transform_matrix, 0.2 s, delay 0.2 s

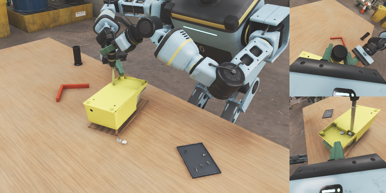R 453 -192 127, 29 83 -48, 95 -32 2, 0. L 550 -156 268, 33 -79 -51, -90 -42 8, 32. Base. Camera 1160 668 656, -61 -61 -51, -71 70 0
right matrix: 0.141 0.946 0.291 0.453 0.461 -0.323 0.827 -0.192 0.876 0.018 -0.482 0.127; gripper: 0.000
left matrix: 0.281 -0.903 0.326 0.550 -0.439 -0.423 -0.793 -0.156 0.854 0.080 -0.515 0.268; gripper: 0.032
base: 0.000 0.000 0.000

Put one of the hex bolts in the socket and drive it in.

right matrix: 0.162 0.948 0.274 0.452 0.485 -0.319 0.814 -0.193 0.859 0.001 -0.511 0.113
left matrix: 0.293 -0.900 0.322 0.554 -0.449 -0.427 -0.785 -0.154 0.844 0.085 -0.529 0.263; gripper: 0.001
